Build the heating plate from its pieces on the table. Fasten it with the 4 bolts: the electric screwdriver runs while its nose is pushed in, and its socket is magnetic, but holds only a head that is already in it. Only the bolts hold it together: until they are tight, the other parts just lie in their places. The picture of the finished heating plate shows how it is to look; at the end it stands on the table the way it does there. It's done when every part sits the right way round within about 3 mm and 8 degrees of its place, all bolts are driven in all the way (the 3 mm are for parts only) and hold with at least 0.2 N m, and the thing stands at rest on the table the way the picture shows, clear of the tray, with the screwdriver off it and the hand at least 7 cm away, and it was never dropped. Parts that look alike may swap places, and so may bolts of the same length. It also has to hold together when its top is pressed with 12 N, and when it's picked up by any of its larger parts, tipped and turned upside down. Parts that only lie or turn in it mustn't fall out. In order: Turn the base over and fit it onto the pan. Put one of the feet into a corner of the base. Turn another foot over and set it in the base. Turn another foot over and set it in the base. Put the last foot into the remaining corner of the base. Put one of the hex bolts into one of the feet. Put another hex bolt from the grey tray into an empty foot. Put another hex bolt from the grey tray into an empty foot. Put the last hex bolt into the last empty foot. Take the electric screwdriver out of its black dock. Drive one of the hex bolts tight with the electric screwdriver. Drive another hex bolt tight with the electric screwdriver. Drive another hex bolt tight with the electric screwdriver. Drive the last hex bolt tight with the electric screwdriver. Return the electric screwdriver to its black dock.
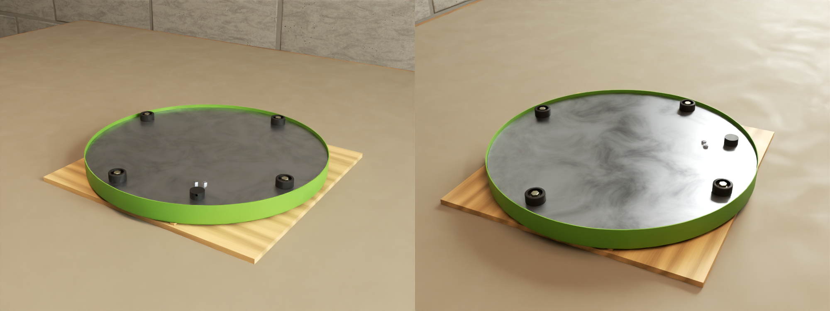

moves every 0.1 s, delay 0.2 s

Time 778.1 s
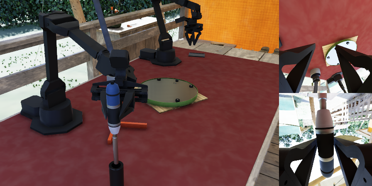C526 R480584380487517402599504488031 L575601619491594466533471410044

R501532501
R501529501
R502524500497500500500
R502518500
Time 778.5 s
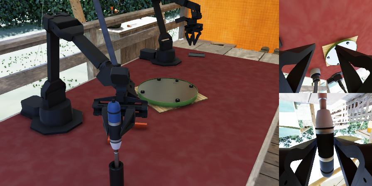C526 R480597380487517402599504488031 L575601619491594466533471410044

R502512500
R502508500
R503505500497499500500
R503503500
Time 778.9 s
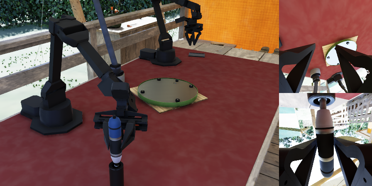C526 R480605380486517402599505487031 L575601619491594466533471410044

R502501500
R503501501498499500500
R503500501499499500500
R503499502
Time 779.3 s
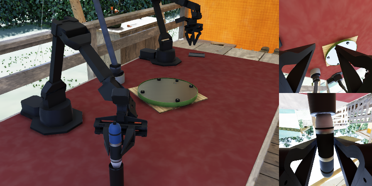C526 R479609380486516402599505487031 L575601619491594466533471410044

hold
hold
hold
hold
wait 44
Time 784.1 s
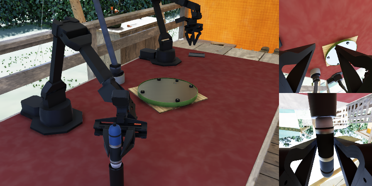C526 R479609380486515402599506487031 L575601619491594466533471410044

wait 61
R503498502500500499523
hold
hold
hold
hold
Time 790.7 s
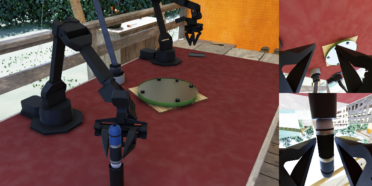C526 R479610380486516402599506487049 L575601619491594466533471410044

hold
R503493502
R503490506498500498500
R503487512498500497500
R503485520
R504482528498499497500
